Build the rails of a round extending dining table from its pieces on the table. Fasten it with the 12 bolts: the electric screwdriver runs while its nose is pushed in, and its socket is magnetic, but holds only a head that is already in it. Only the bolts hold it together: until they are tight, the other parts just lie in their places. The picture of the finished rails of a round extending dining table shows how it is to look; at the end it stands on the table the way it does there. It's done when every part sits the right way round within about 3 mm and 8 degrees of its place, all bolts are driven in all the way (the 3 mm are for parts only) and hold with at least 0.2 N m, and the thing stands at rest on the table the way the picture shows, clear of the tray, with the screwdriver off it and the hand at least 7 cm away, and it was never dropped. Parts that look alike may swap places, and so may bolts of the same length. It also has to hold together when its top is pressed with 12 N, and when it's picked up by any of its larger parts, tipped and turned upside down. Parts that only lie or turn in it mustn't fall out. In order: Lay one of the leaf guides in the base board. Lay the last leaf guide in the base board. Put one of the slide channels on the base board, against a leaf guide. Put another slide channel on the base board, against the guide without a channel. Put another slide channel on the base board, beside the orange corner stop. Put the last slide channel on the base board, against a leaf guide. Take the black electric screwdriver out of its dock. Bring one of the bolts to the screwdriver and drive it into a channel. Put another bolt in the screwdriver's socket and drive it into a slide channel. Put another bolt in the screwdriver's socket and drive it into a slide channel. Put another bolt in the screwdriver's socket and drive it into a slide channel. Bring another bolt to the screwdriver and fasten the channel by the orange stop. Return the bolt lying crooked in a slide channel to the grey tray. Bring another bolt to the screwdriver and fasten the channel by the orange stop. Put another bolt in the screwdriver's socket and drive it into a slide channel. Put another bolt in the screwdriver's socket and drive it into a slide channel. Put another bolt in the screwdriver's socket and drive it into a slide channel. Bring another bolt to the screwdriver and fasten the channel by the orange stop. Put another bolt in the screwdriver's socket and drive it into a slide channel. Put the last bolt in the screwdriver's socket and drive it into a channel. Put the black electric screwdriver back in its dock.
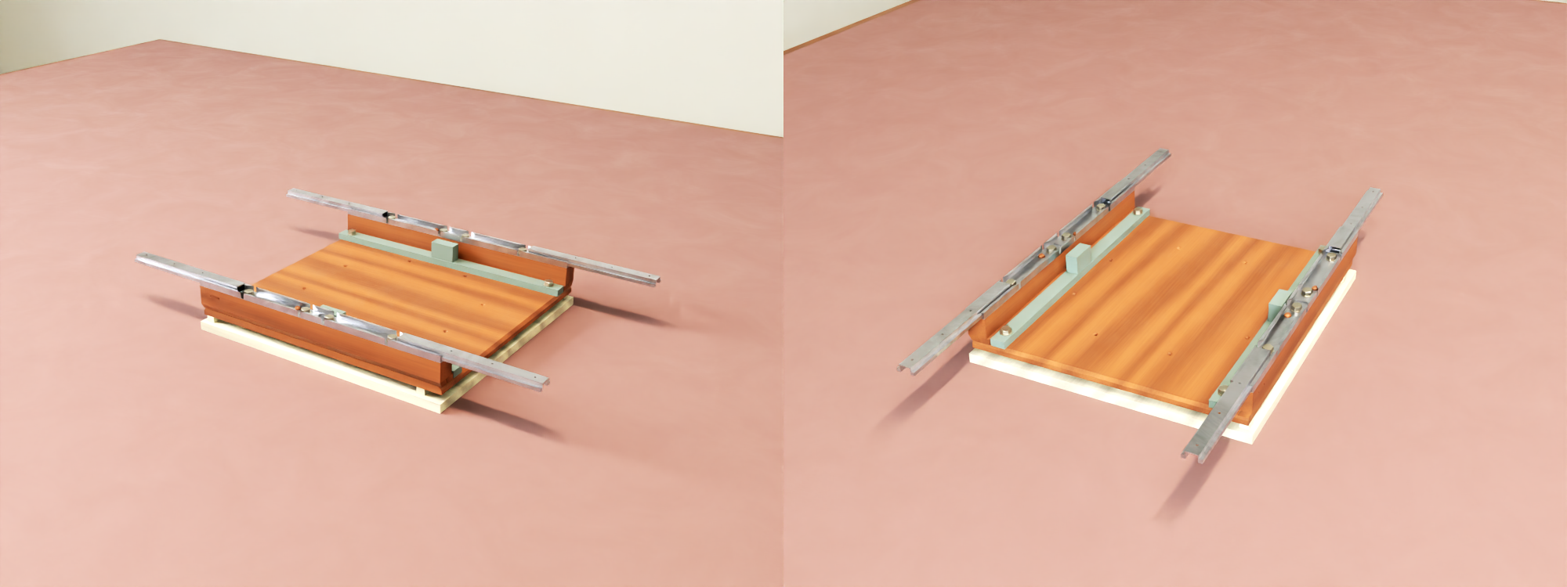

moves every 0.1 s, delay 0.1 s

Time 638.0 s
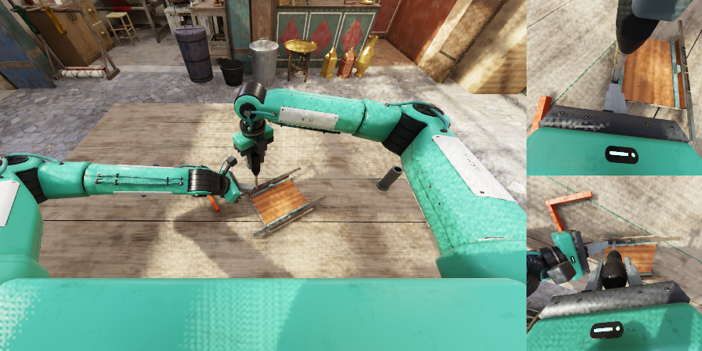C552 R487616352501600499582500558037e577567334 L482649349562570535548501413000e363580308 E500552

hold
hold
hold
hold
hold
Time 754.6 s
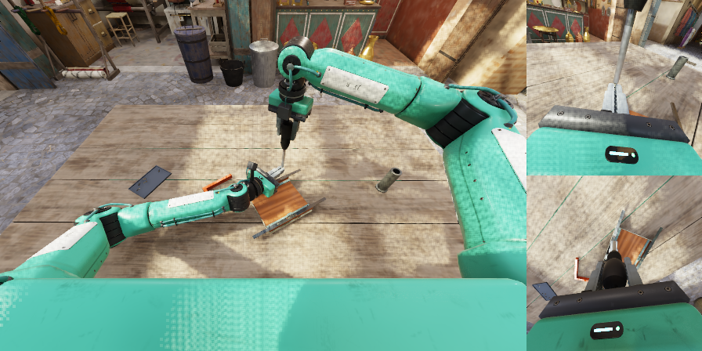C552 R512598365500600498586499449037e595558327 L512638365571518568570500428002e385622299 E500552

L501498500
hold
L500497499
R500499498500500501500
hold
hold
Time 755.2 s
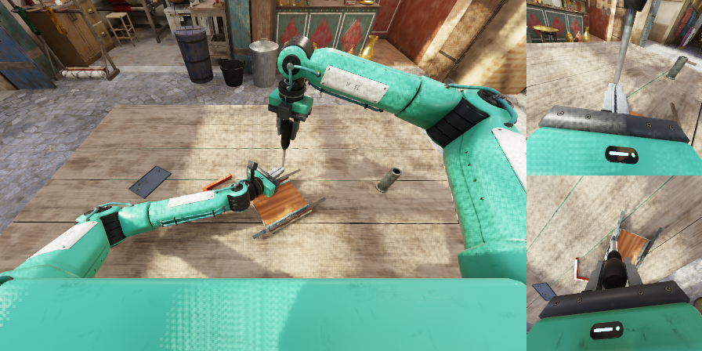C552 R512598365500600499586500449037e596558327 L512638365571518568570500428002e385621300 E500552

hold
R499500499
R499500499500497500500
R500500498500487500500 L500499499
R500500498500478501500
R501500498500474501500
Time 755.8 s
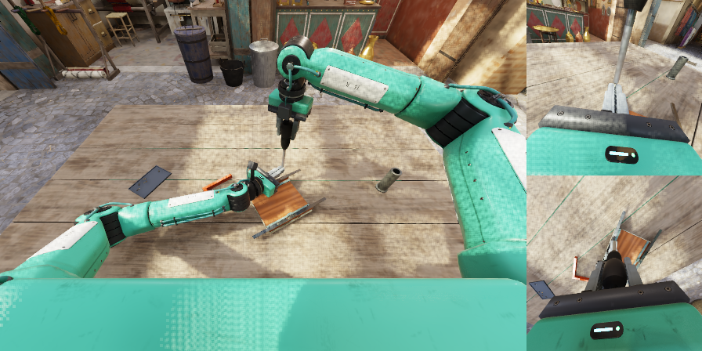C552 R512598365500600499590499456037e595558327 L512638365571518568570500428001e385622300 E500552

R500499499499474500500
R500499499499474500500
R500499498500474500500
R501499498500474501500
R501498499500474500500
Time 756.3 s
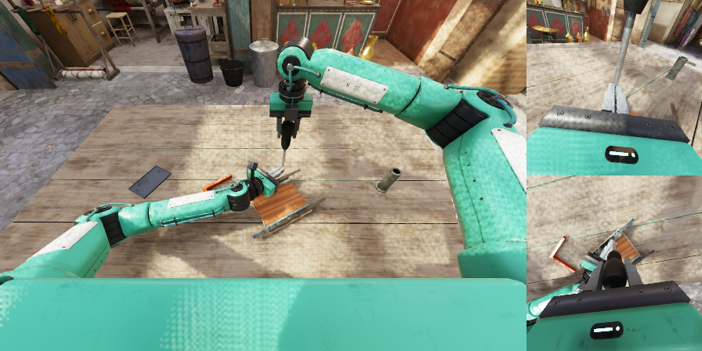C552 R512598365500600499600500502037e596558327 L512638365571518568570500428001e385622299 E500552

R500498499499474500500
R499498499500474499500
R500498498500474500500
R500497498500477500500
R501497499500487500500
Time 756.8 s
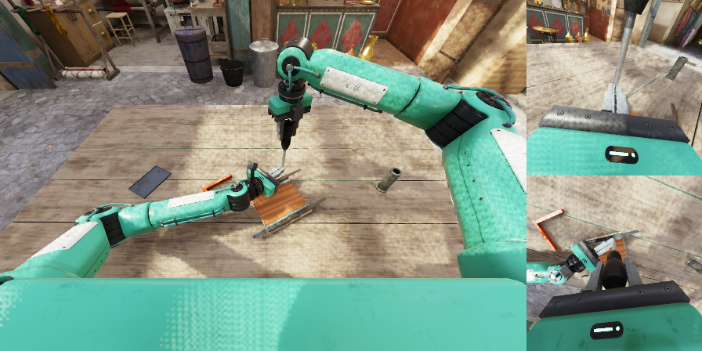C552 R512598365500600499588500548037e596558327 L512638365571518568570500428001e385622299 E500552

hold
R500498499 L499500499
hold
hold
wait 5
L500500499500500500514
